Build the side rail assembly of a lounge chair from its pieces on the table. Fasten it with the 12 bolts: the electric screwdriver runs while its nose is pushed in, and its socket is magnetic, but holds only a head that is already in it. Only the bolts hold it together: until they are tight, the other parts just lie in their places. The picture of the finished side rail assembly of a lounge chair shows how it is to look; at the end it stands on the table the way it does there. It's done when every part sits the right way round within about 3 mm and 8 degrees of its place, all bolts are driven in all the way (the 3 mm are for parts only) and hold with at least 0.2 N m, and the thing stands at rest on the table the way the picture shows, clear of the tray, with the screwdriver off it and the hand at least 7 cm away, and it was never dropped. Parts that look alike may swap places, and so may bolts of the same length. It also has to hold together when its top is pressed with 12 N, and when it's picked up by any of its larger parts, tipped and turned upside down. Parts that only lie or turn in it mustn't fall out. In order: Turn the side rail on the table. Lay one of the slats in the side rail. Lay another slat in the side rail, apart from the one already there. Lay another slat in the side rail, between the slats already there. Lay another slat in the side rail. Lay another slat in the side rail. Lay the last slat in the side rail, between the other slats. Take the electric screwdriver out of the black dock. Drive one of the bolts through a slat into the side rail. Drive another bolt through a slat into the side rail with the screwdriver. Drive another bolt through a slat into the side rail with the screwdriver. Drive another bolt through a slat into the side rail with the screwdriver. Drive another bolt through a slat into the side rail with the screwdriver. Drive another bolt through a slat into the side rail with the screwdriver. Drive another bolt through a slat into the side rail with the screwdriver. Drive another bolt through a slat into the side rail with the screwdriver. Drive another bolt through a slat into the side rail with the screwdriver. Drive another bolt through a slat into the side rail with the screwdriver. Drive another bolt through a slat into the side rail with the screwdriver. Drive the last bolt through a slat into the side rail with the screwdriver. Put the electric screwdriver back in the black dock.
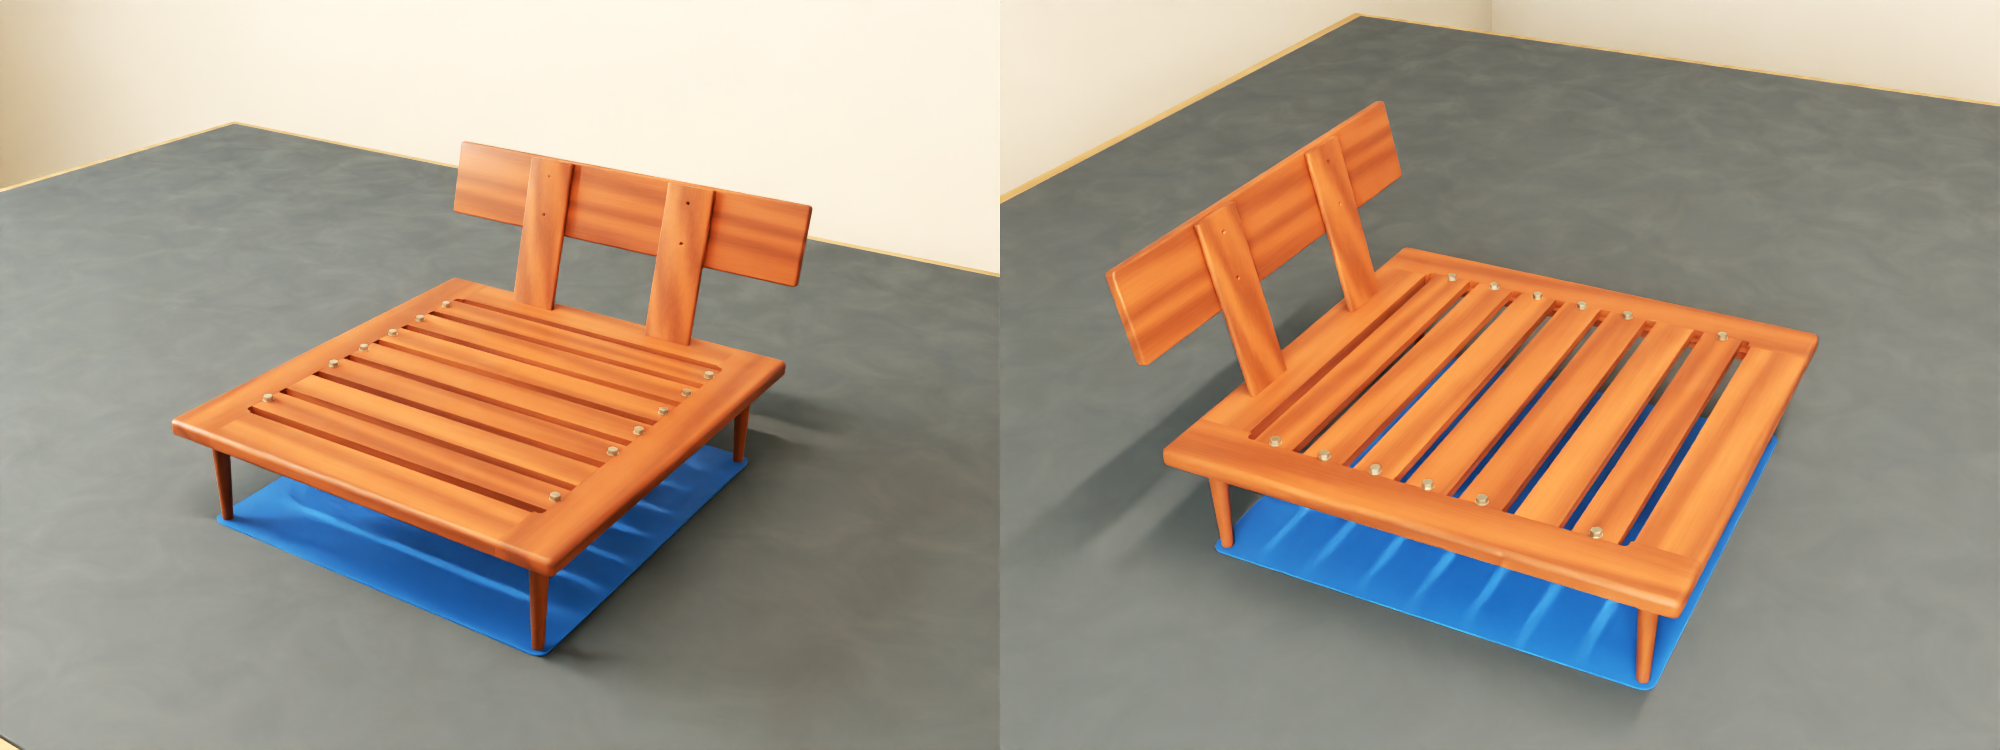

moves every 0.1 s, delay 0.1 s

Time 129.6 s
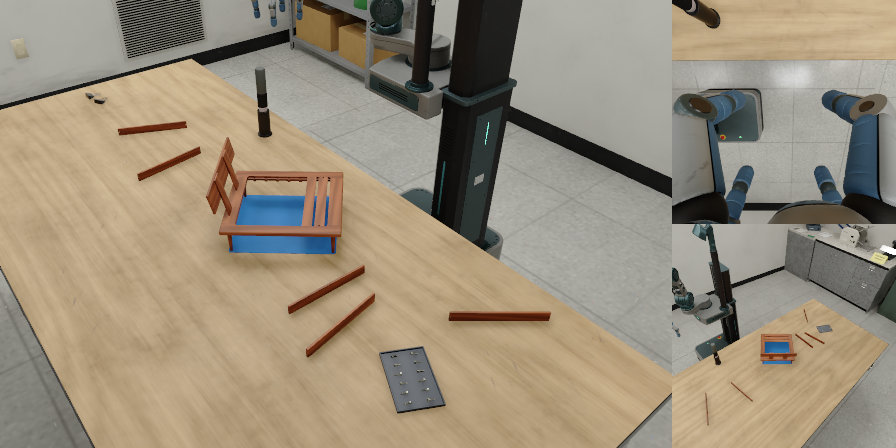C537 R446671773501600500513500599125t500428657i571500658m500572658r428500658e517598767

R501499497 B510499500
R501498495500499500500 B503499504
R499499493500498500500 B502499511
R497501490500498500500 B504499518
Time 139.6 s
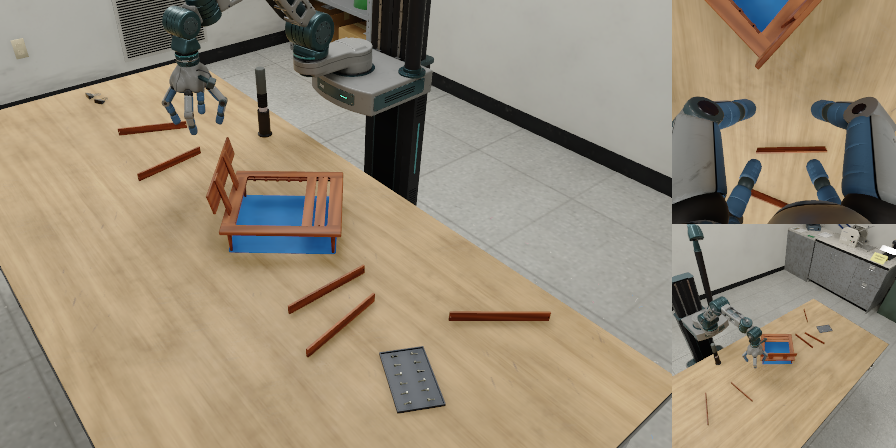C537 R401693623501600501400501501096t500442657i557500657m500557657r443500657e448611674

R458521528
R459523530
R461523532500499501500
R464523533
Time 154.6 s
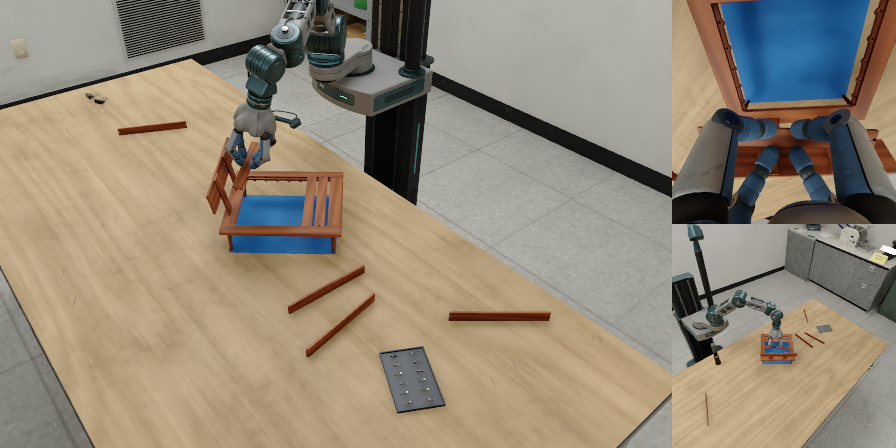C537 R443705582475597502427482434028t500475654i524500654m500522653r478500653e480620644

R512537487500497501500
R505529491499498501500
R499522495499498500500
R494515499
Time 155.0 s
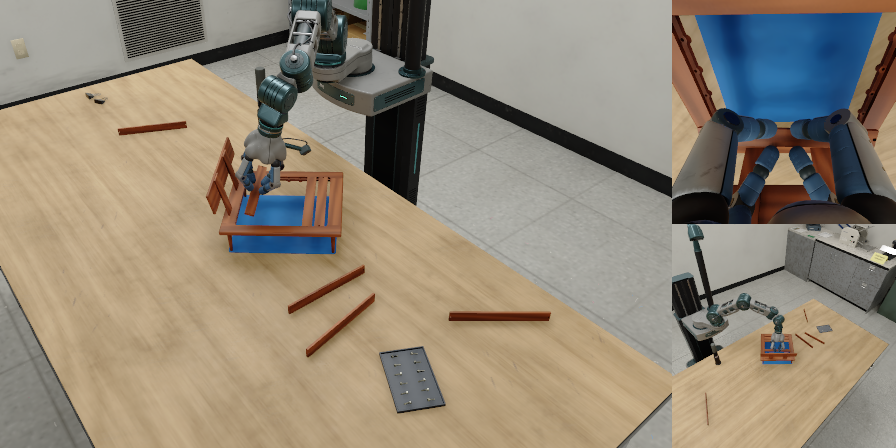C537 R446717578474597501429482432028t500475654i524500654m500522653r478500653e482626640

R493509501
R496504501
hold
hold
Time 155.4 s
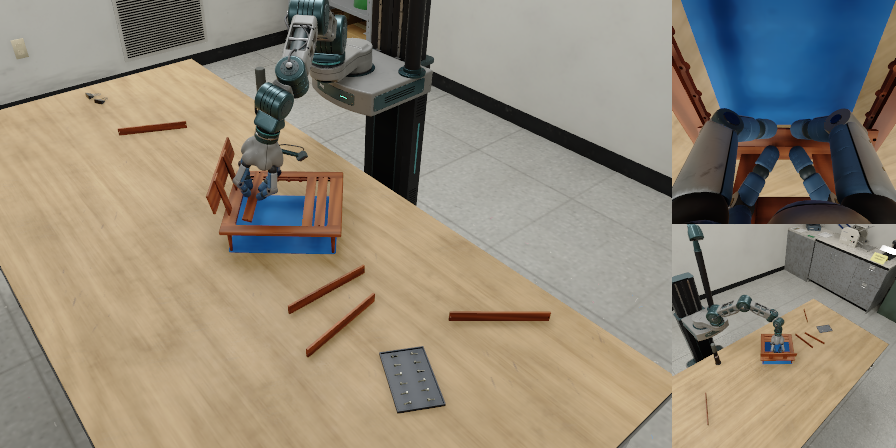C537 R444721578474597501429482432028t500475654i524500654m500522653r478500653e480628639

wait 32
R497500500
R494500499500499499500
R492500499499499498500
R493500499499499498500
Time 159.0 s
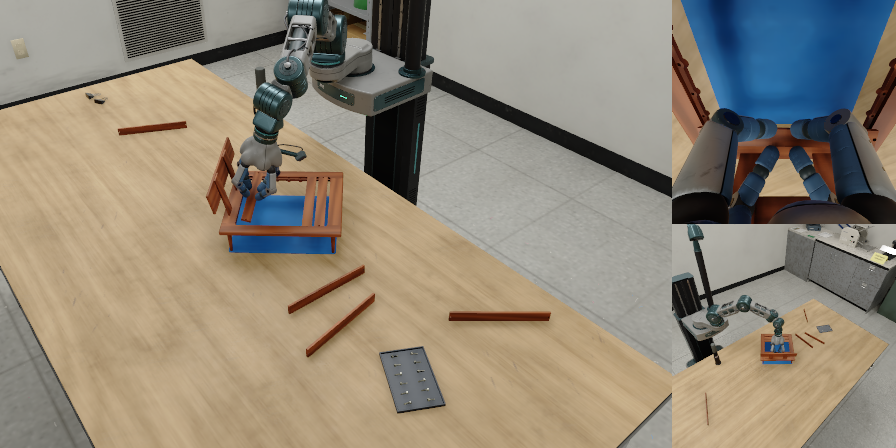C537 R443721578475597501430482431028t500475654i524500654m500522653r478500653e479628639

R496502500
R500503500499500499500
R501504500499500500500
R500503501499500500500
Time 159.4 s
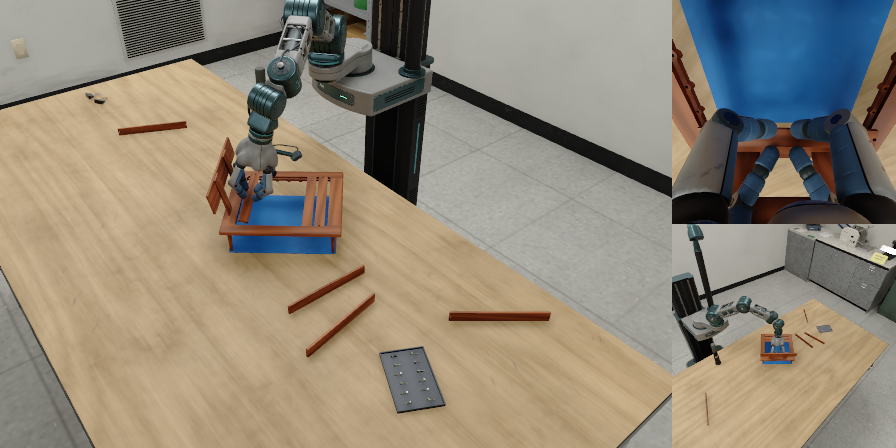C537 R441722577477597499430482431028t500475654i524500654m500522653r478500653e477628640

R500502501
R500500501
R500500502
R500500503
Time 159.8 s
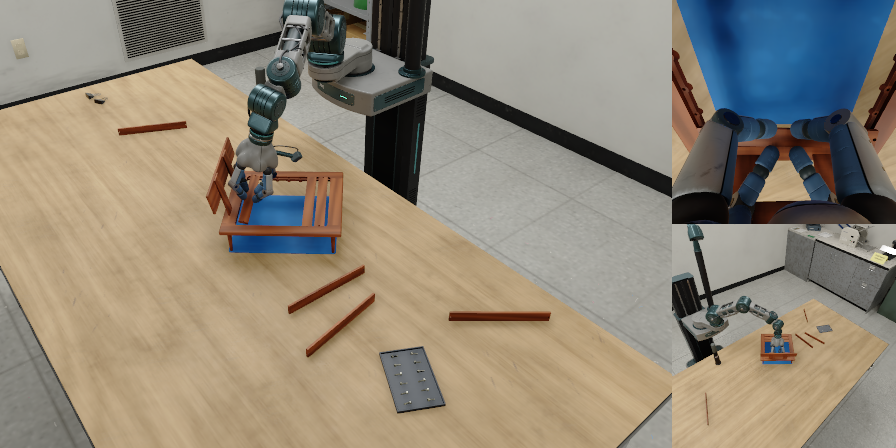C537 R441723578477597498430482431028t500475654i524500654m500522653r478500653e477628640

R500501502
R500502501502500500500
R500502500
R500502499502500500500
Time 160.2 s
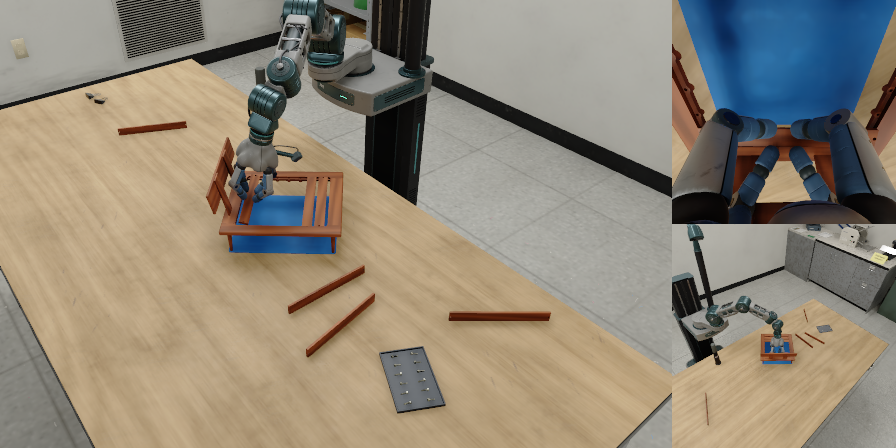C537 R441723578477597500430483431028t500475654i524500654m500522653r479500653e477629639

R500500499
R500500499501500500500
R500500500
hold
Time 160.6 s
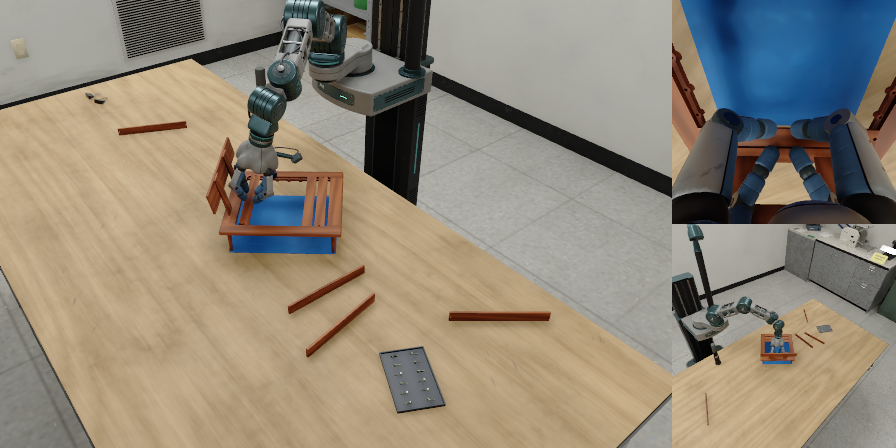C537 R441723578477597501430484430028t500475654i524500654m500522653r478500653e477630638

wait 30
R498500501
R497501501i496500499m500498499r502500499
Rt500497502i501500501m500503502r497500502
R500499500t500493503i507500503m500508504r491500504
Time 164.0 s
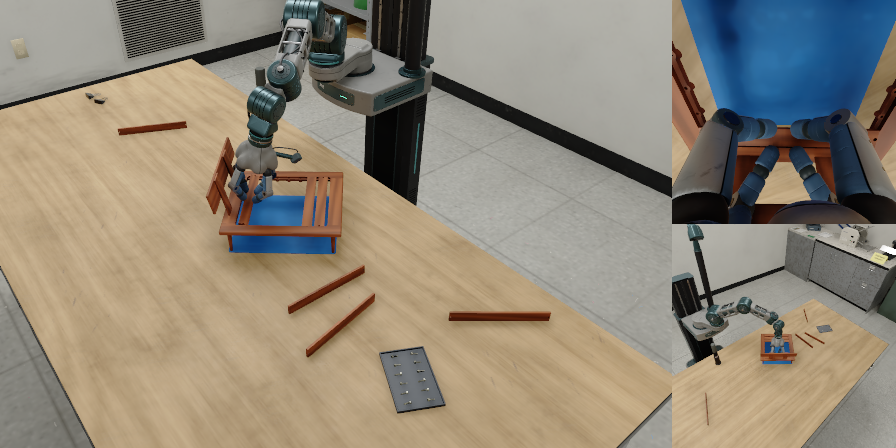C537 R441723578477597501430484430028t500475654i524500654m500522653r479500653e477630638

R500498500t500492503i509500503m500510504r489500504
R501495500t500492502i510500503m500511503r489500503
R502493500m500507501r493500501
R503493500
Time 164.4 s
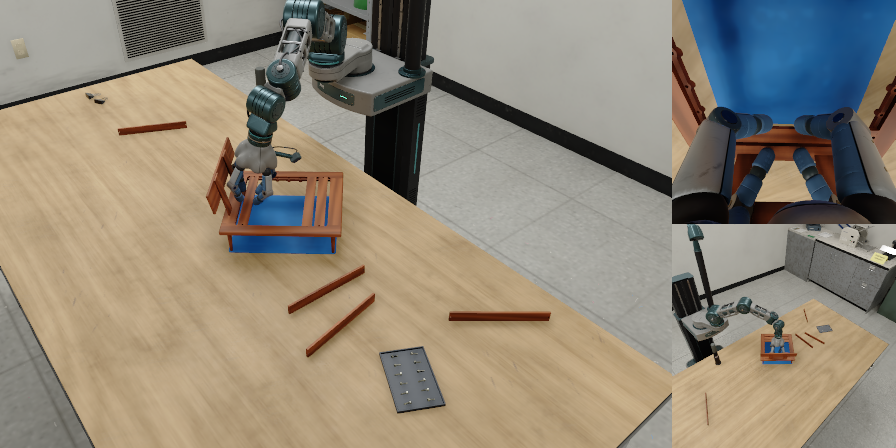C537 R441723578477597501430484430045t500467657i531500657m500531657r469500657e477630639

Rt500499500i502500500
hold
hold
hold
hold
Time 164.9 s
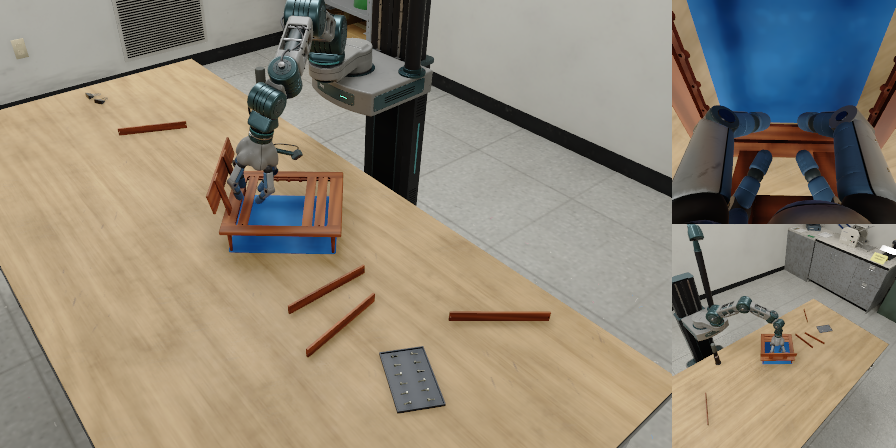C537 R441721578477597501430484430052t500465658i535500658m500535657r465500658e477629639

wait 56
R500498500
R502492500
R503483501
R501472504500501500500
R496462507500502500500t500499500i501500500m500502500r498500500
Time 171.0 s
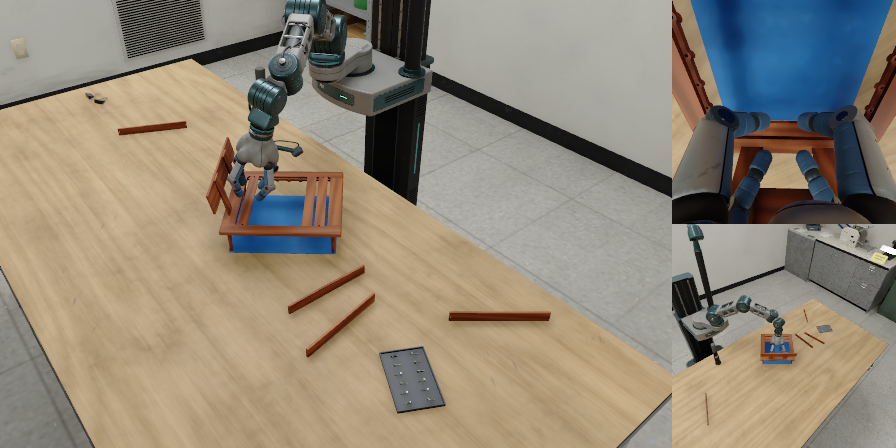C537 R442716578477597501430484430052t500465658i535500658m500535657r465500658e478626641

R491457512500504500500
R486456518500505499500t500496500i504500500m500505500r495500500
R479462527499508499500i504500500
R472469535499510498500t500495500i505500500m500504500r495500500
